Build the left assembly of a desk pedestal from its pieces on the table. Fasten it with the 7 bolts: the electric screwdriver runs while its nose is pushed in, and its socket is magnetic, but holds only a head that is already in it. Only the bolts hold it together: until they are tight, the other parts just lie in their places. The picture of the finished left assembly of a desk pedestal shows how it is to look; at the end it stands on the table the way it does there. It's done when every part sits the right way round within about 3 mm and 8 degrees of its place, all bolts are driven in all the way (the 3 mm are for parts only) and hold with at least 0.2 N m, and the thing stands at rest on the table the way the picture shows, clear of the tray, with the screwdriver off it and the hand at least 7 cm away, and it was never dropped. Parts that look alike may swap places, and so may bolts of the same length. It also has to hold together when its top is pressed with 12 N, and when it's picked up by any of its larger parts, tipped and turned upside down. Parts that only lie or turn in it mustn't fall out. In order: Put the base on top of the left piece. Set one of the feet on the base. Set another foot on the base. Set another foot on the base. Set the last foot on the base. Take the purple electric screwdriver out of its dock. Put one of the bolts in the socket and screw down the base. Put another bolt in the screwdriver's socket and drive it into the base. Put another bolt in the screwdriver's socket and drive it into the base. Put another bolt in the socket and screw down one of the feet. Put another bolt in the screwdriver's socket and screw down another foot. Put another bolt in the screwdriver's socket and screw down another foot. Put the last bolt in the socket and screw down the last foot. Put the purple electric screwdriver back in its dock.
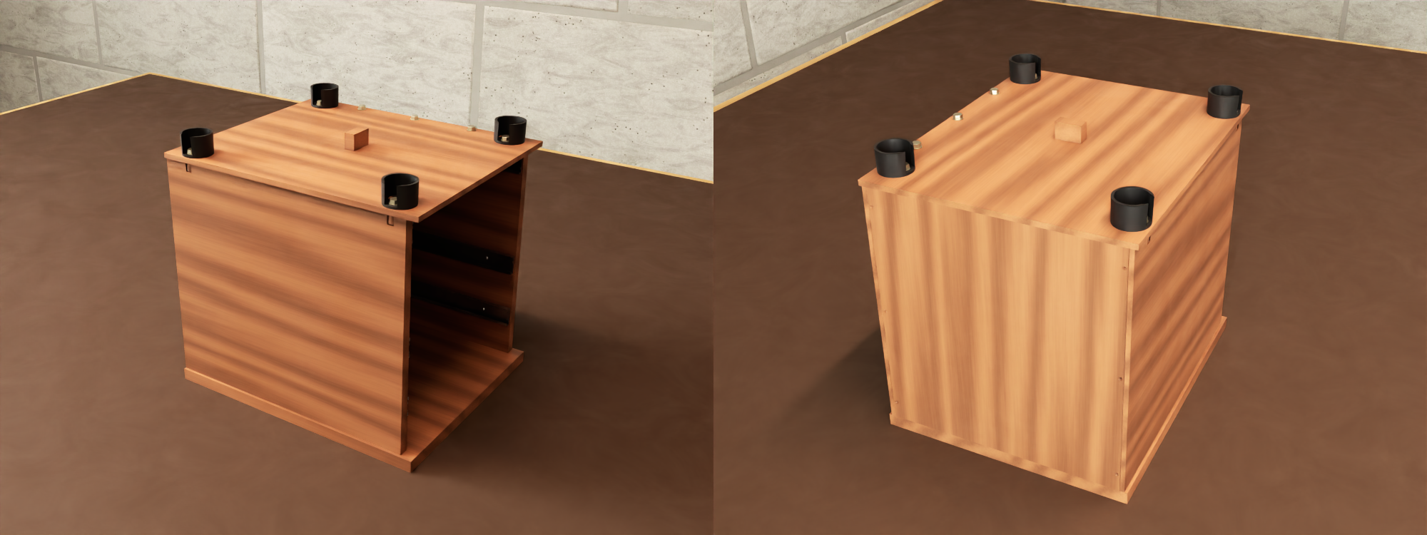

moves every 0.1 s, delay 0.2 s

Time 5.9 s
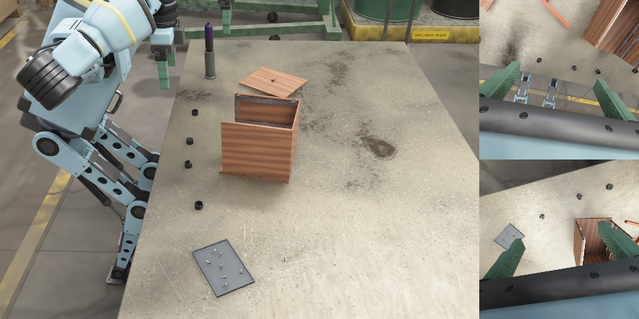C537 R457634513500600500502500600110e405612466 L491632590500600500499500400110e481609660

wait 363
R500499500 L500499500
R500495500 L500495500
R499488500e496486501 L499487500
R499480500500500499500e494476501 L499479500500500499500
R499474500e493469501 L499474500
R499472500e493465501 L499471500
R500468500e492460502 L499468500500500500500e495472498
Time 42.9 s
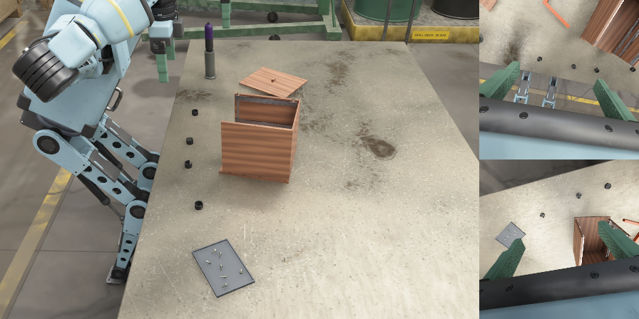C537 R456629513501600500502500600110e403606466 L490627590501600500499500400110e480604659

R499467500500500499500e492457501 L499467500500500499500e494469498
R499469500e491456500 L500468500e492467500
R500473500e492457498 L500472500e492470500
R501479500e495461497 L500479500e493476500
R501487500500500501500e497469496 L502488500500500501500
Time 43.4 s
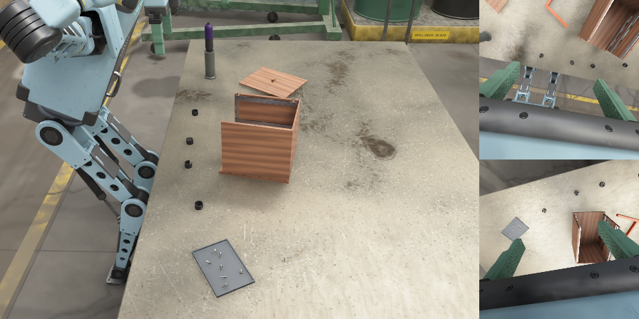C537 R456611513502600500502500600110e398585469 L490609590502600500499500400110e475587659

R502495500e501479495 L503497500500500502500
R502501500500500501500 L503503500e500503499
Re502498497
hold
hold
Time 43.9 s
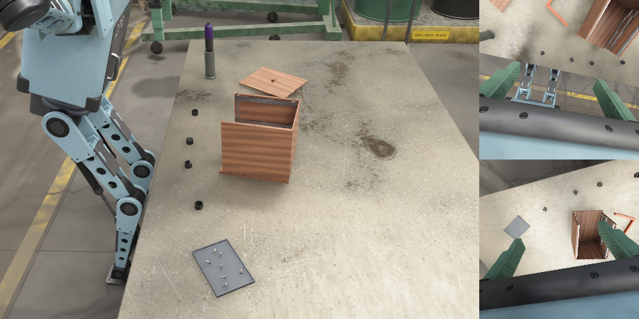C537 R457605513500600500502500600110e396571470 L491603590501600500499500400110e473579659

hold
hold
hold
B500498500
B500493500
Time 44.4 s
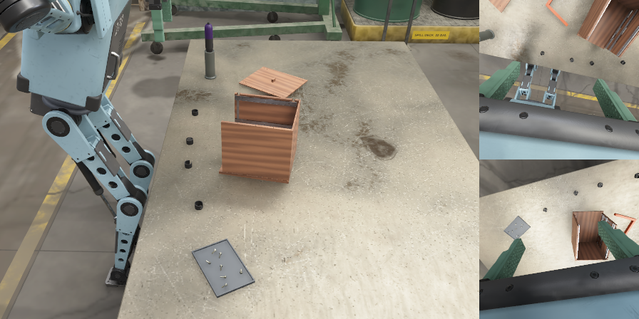C537 R456605513500600500502500600110e397573469 L491604590500600500499500400110e473581658

B500488500
B501483500
B501479500
B501475500
B501472500
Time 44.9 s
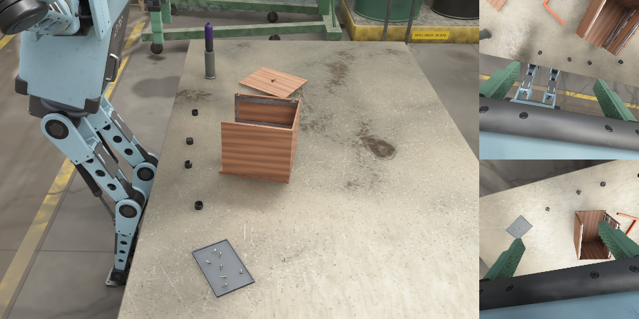C537 R456605508500600500502500600110e397572465 L491604585500600500499500400110e473581654

R500500499 B501469500
B500466500
B500465499
B501463499
B501463500
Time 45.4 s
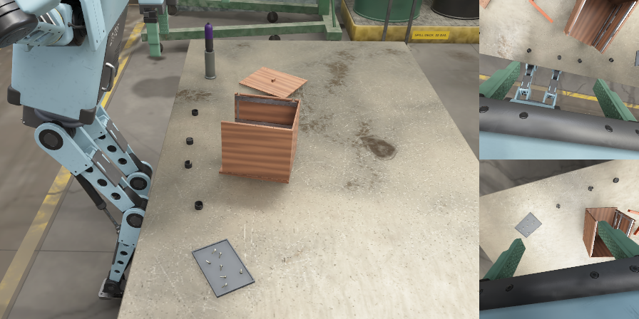C537 R457605492500600500502500600110e397572449 L491604569500600500499500400110e473581638

B501464500
B501466500
B501468500
B501470500
B501473500
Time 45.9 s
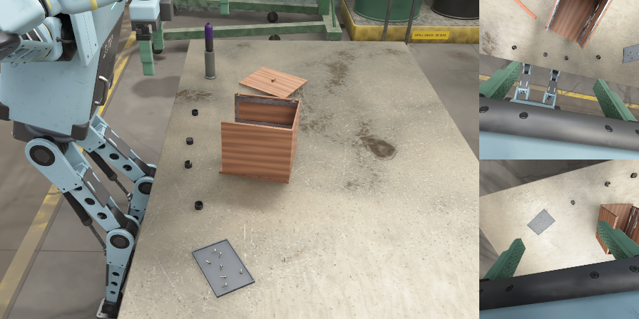C537 R457605471500600500502500600110e397572429 L491604549500600500499500400110e473581617

B501477500
B500481500
B500486500
B500491500
B500495500
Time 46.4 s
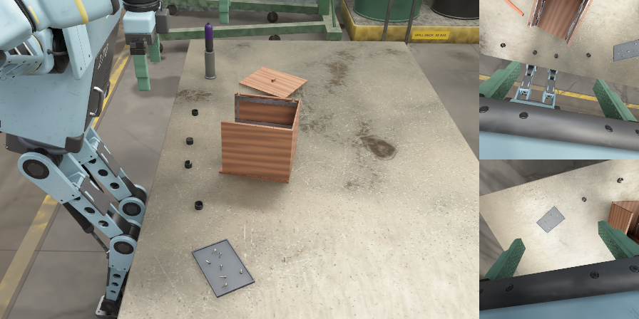C537 R457605457500600500502500600110e397573415 L491604534500600500499500400110e474581603

hold
hold
hold
hold
hold
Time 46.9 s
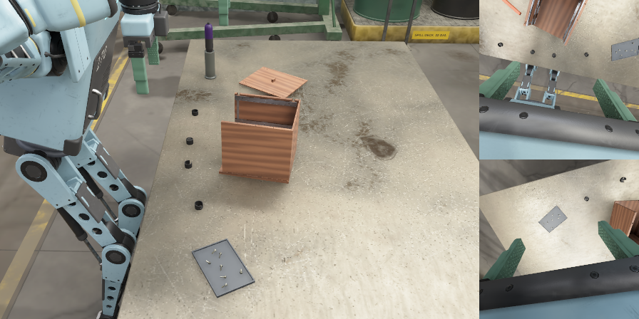C537 R457605455500600500502500600110e397573412 L491604532500600500499500400110e473581601

hold
hold
hold
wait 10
L500497501
L501492503
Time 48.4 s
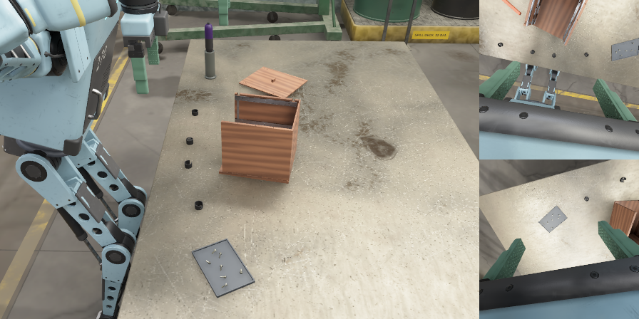C537 R457605455500600500502500600110e397572412 L491604532501600500499500400110e473581601

L504495511500498500491e498488513
Re500500500 L508507525500495500500e499486532
L511520537500493500489e499490544
L512524541499492500500e495487549
L513536542500492501491e498500546
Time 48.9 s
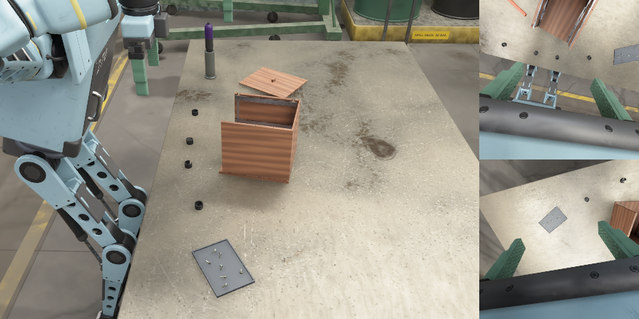C537 R457605455500600500502500600110e397574412 L493604540501600500504500400094e473577607

Re500500500 L513531540500492500500
L512529539500492500492
L512530540500492500500
L513535541500491501491
L514531540500491500500
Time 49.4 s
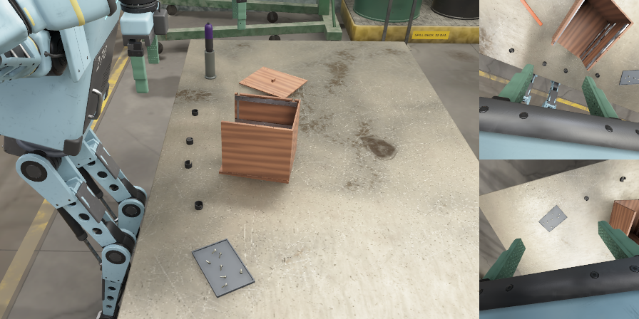C537 R457605455500600500502500600110e397572412 L500621562501600499519499402074e471577632

L513531539501491500491
L513532539501491500500
L513532540500491500491
L513532541500491500500
L513532541500491500491e489514525
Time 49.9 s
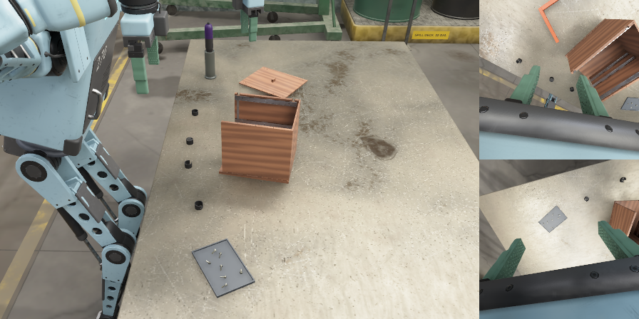C537 R457605455500600500502500600110e397573412 L507639585500600500536500407049e468588649

L512532539500491500500
L512531539500490500492
L512531540500490499500
L512532541500491499500
L512531541500491500500
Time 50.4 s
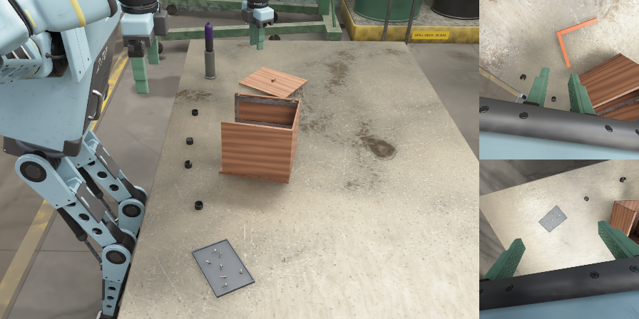C537 R457605455500600500502500600110e397573412 L513655605500600500550500414030e462597663

L513531540501491500500
L513531539501491500500e493511508
L513531540500492500500
L513531541500492499500
L513533541500492500500
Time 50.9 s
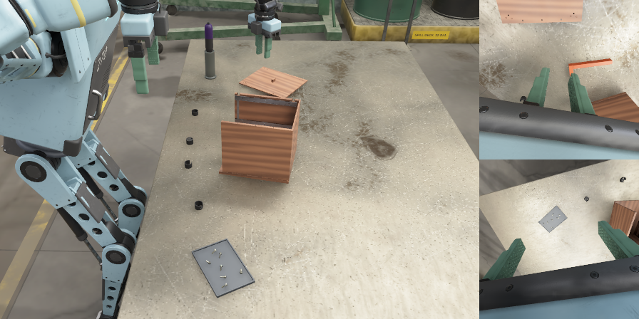C537 R457605455500600500502500600110e397573412 L520674629500600500566500425030e457606670

L513532540500492500500
L513532539500491499500
L512532539501491499500
L512532537501492500500
L511533532500494500500
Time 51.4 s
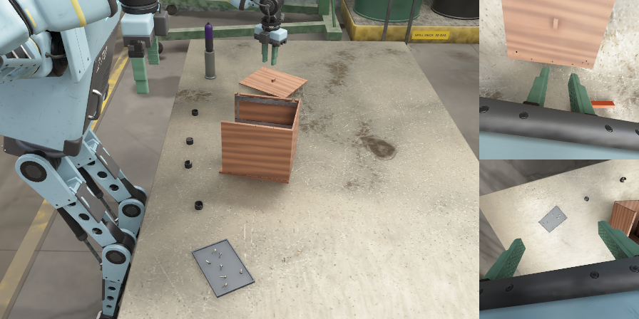C537 R457605455500600500502500600110e397573412 L527692652500600500577500436030e456614671

L508529522500496499500
L504523510
L502514502
L501506500
hold
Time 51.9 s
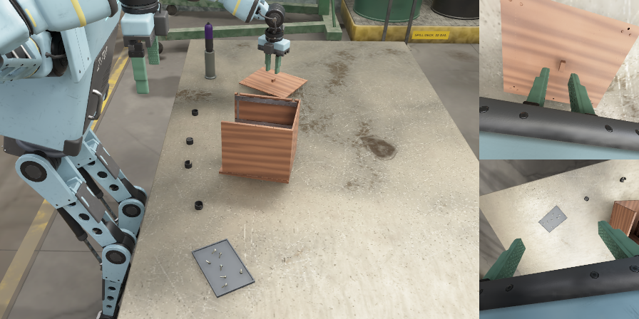C537 R457605455500600500502500600110e397573412 L531708665500600500582500443030e459624665

hold
hold
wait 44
L500502500
L501506500
L502512499
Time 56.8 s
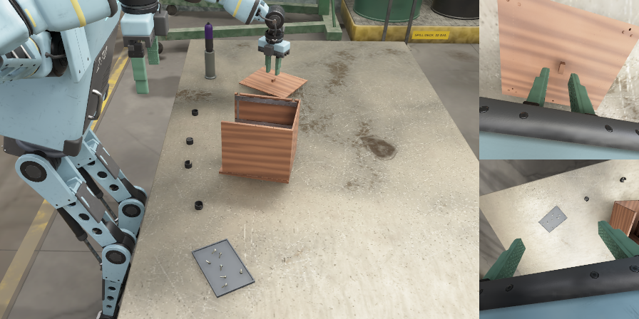C537 R457605455500600500502500600110e397573412 L531708665501600500582500443030e460625664

L503517499500500501500
L502517500
L501514500
L501508500
L500503500
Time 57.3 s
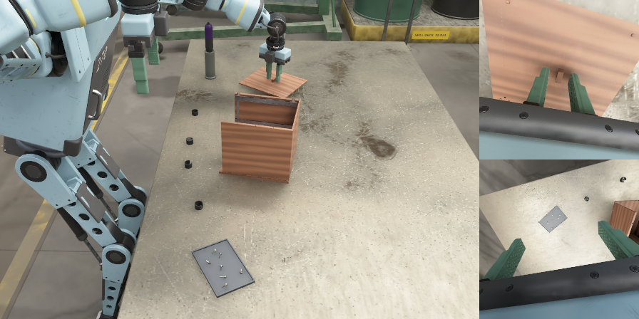C537 R457605455500600500502500600110e397573412 L532716664499600500582501443030e462630659

hold
hold
L500500500500500500470
hold
hold
hold
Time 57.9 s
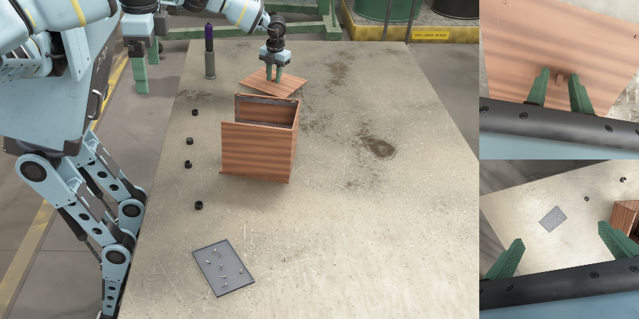C537 R457605455500600500502500600110e397573412 L532717664500600500582500443026e463631658

hold
hold
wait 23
L500496500
L500489500
L499477495
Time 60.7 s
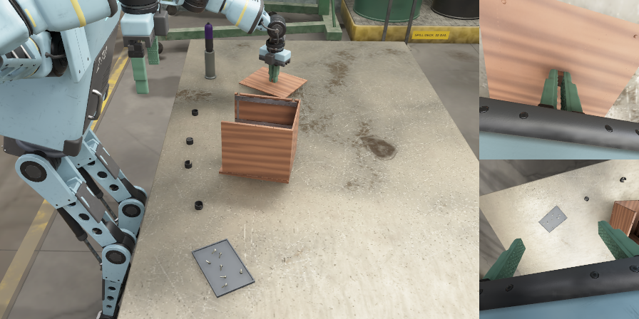C537 R457605455500600500502500600110e397573412 L532717664500600500582500443007e463631658

L497466487500499500500e494474517
L496462477500498500500
L495465467500497500500
L494469461500496501500
L495468459500495500500
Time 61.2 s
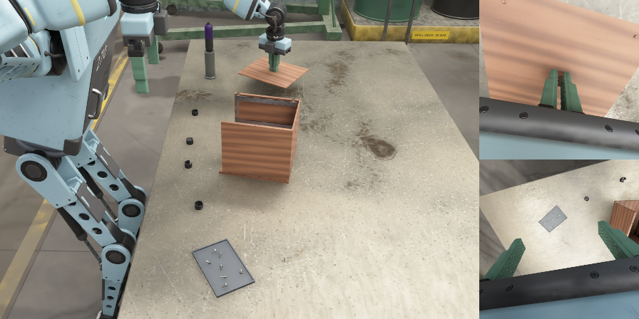C537 R457605455500600500502500600110e397572412 L531702657500600501583500444007e460621665

L494470458499496500500
L493471458499496501500
L493471458500496501500
L493471457500496500500
L494471457500496500500e508484489
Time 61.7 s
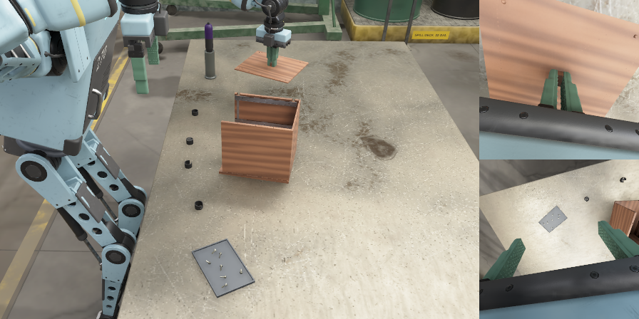C537 R457605455500600500502500600110e397572412 L528685634500600500588500452007e460612666

L494472457500496500500
L493474456500495500500
L493478455499495500500
L493480453499496500500
L493484451500496501500e514489473
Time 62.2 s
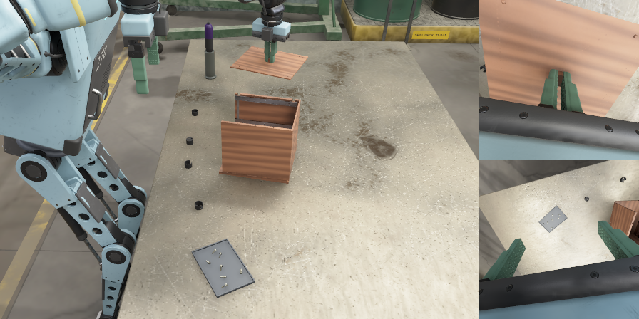C537 R457605455500600500502500600110e397572412 L524670610501600501591500460007e465605659

L493489450500495500500
L492493449500495500500
L492496449500496500500
L492498449500496500500
L492500450500496500500
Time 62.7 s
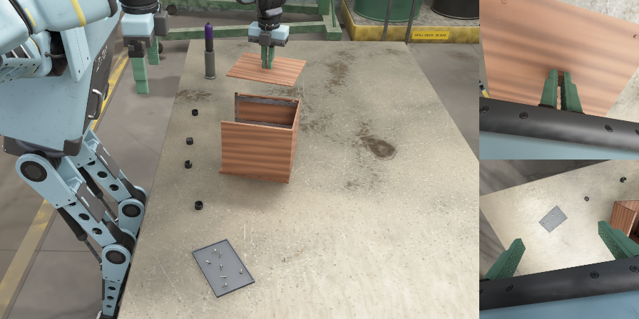C537 R457605455500600500502500600110e397573412 L521663583500600501595500468007e473600645

L492500449499496500500
L491502448499496500500
L491503449500496499500
L493506454500496499500e502501459
L494510461
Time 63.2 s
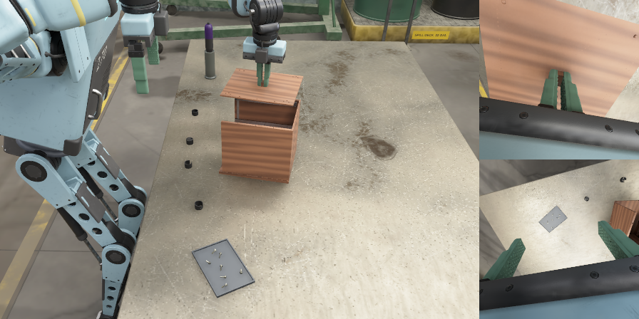C537 R457605455500600500502500600110e397573412 L516664554500600501597500475007e478601623

L497513476499499500500
L499514490
L500510498
L500504500
hold
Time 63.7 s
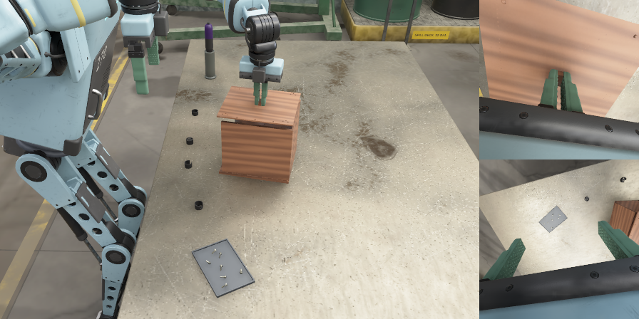C537 R457605455500600500502500600110e397573412 L514670540500600500598500479007e479604608

hold
hold
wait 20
L501501500
L502502501
L502503501501500500500
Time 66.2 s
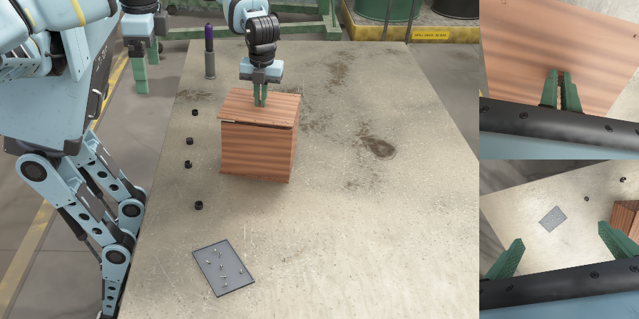C537 R457605455500600500502500600110e397573412 L514670540500600500598500478007e479605608

L501502500
L499502500
hold
L499501500
L499501500
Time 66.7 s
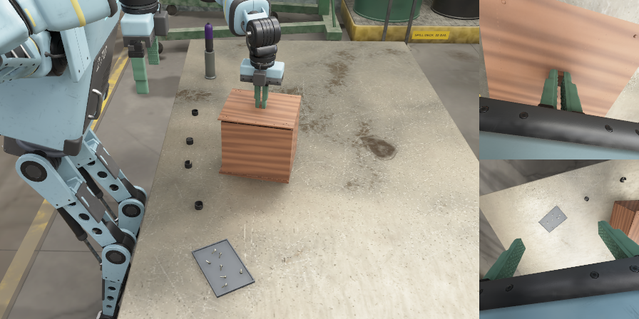C537 R457605455500600500502500600110e397573412 L515672540500600501598500478007e479605607

L498502500
hold
L499501500
L499501500
hold
L500501500
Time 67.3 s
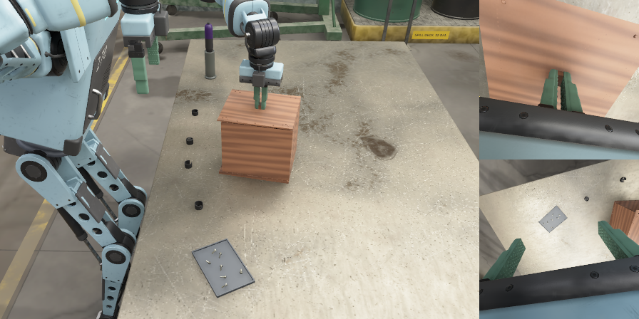C537 R457605455500600500502500600110e397573412 L515672540501600501598499478007e479606607

hold
hold
L500500500
L500501500
hold
L499501500
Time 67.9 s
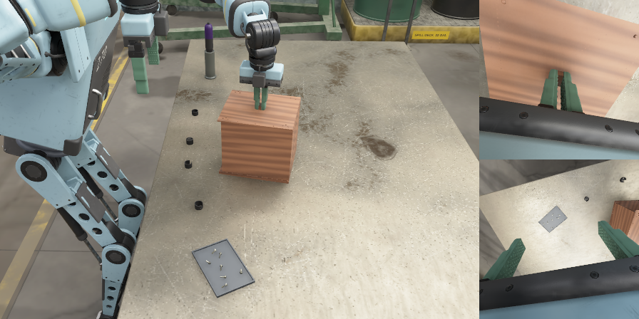C537 R457605455500600500502500600110e397573412 L515673540500600501598500478007e479606607

L499501500
L499502500
L500502500
L500501500
hold
hold
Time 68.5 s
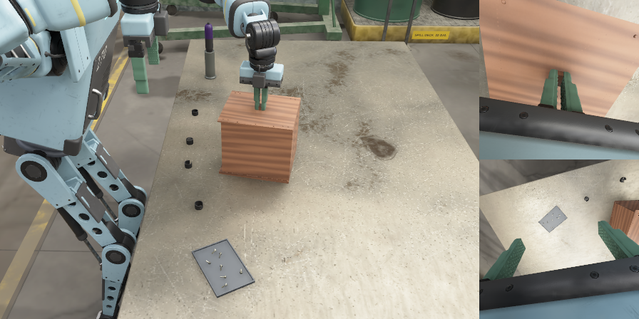C537 R457605455500600500502500600110e397573412 L515673540500600500598500478007e479606607

hold
L500500501
hold
hold
L500501500
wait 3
Le500519502
hold
hold
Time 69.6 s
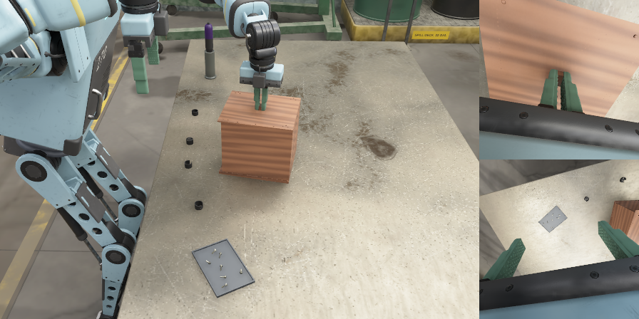C537 R457605455500600500502500600110e397573412 L515673540500600500598500478007e479606607

hold
hold
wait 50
R500501499500502500500
R500501498501504500500
R499502497501506500500
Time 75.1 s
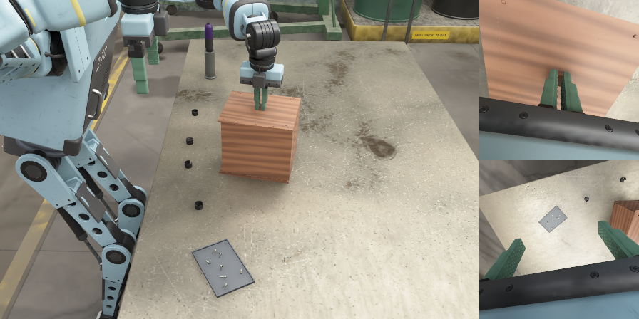C537 R457605455500600500502500600110e397573412 L515673540500600500598500478007e479611608

R499503496501509500500
R499504495502511500500e495506497
R498505494503513500500
R498506494503515500500
R498507494503517500500e494511496
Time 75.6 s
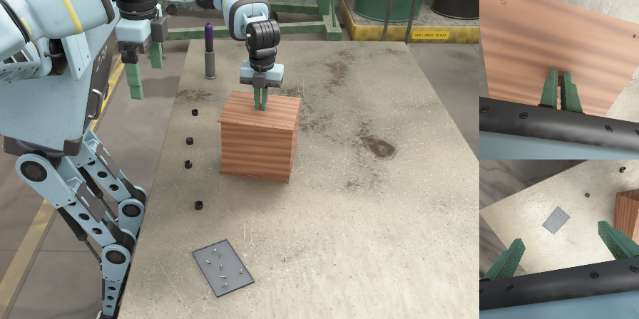C537 R456607453500600503519497598110e396575411 L515673540500600500598500478007e479611608

R499507494503519500500
R499508495503520501500
R499510495504521501500e496515495
R500511496505522502500
R501512497505523502500
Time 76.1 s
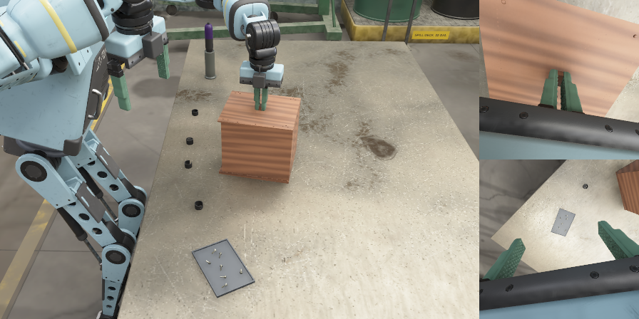C537 R455611450501600509552492585110e393582408 L515673540500600500598500478007e479611608

R502513499505524503500e501521496
R502513501505524504500e501518497
R503513502505525504500
R504513504505525505500
R505515507505525506500e508520498
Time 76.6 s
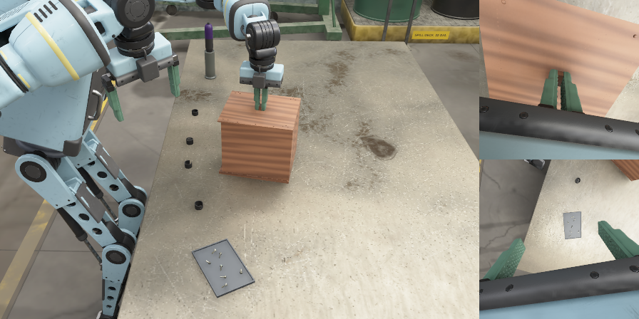C537 R456618449502598518584489553110e393593405 L515673540500600501598500478007e479611608

R506514509505525506500e512523498 Le499499499
R507513511505524507500
R509511514504524507500e517517500
R509515516503523509500e520518501
R509509517502523508500
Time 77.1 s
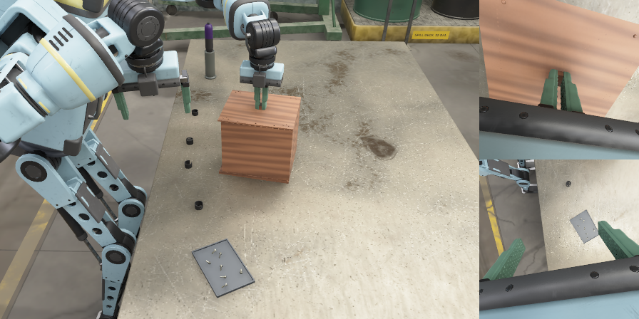C537 R460625454501597526600497507110e398604404 L515673540500600501598500479007e479610608

R509507518501522508500e521512503
R509508519500521508500e522509504
R510506520499521507500e523506505
R509505521498520507500e524505506
R508504521497520507500e524502507
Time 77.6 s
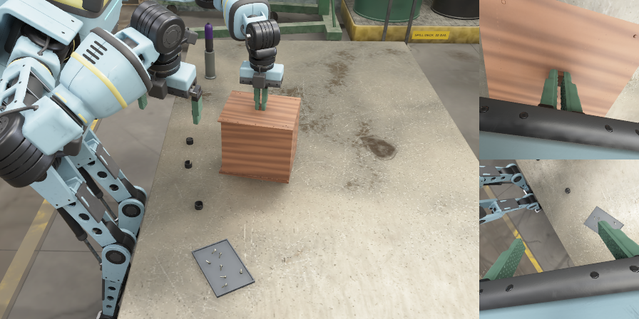C537 R464630464497596528593513466110e410612406 L515673540500600501598500479007e479611608

R508504520497519506500e523499507
R507503519496518505500e522497507
R506502518495517505500e522496508
R506500517495517504500
R506500516494517503500e520492509
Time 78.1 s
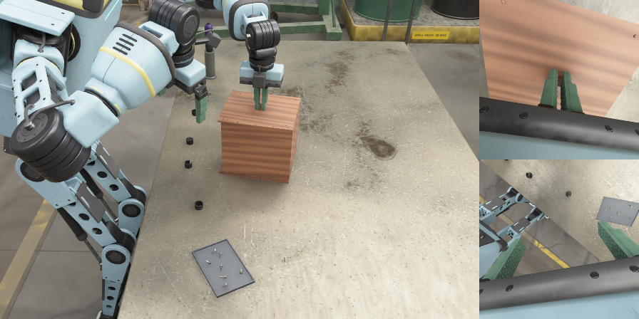C537 R468632475496597523573519434110e423613410 L515673540500600501598500479007e479611608

R505500514494516502500
R504500513494515502500e516489508
R503501511494514501500
R503499510494513500500e513488507
R503499509495512500500
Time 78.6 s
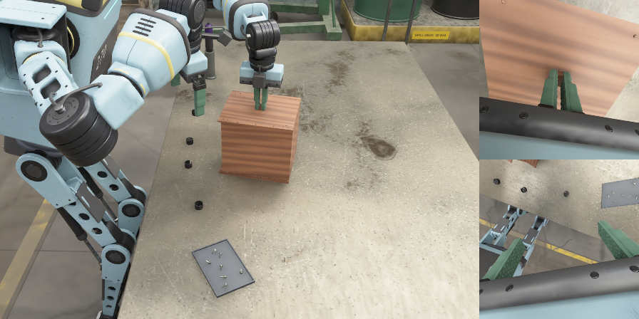C537 R471633483496599513548513413110e434609415 L515673540500600501598500479007e478611607

R503499507495511500500e510489507
R502499506496509499500
R502499505496508499500e506491505
R501500504496507499500
R501499503497506499500
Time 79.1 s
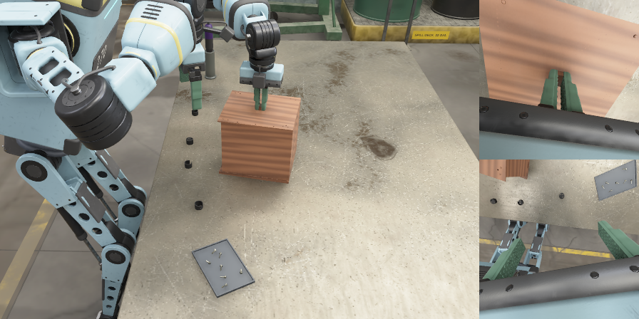C537 R472632487499600504529504404110e440603419 L515673540500600501598500479007e478611607

R501500502498504500500e503495502
R501500501499502500500
hold
hold
hold
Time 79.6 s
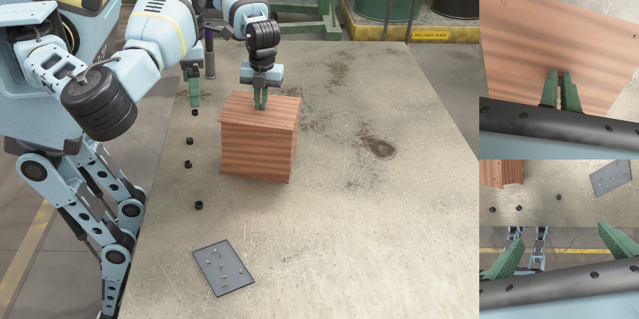C537 R473632488500600500521500402110e442600421 L515673540500600501598500479007e478611607

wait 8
R500499500 L500501501500500501519
R500496500
R500500500500500500481e498495499 L499499501
R501519500 L499494500
R501538500500500500465 L498486503
R500548500 L494480513
